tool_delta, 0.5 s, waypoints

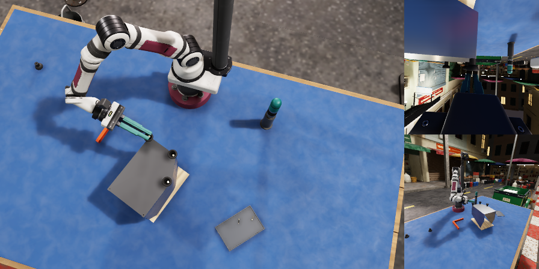R -186 1083 342, 86 32 -41, 44 -4 90, 6. Camera 1307, -1 95 30, 100 1 0

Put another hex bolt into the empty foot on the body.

R506501502500500500497
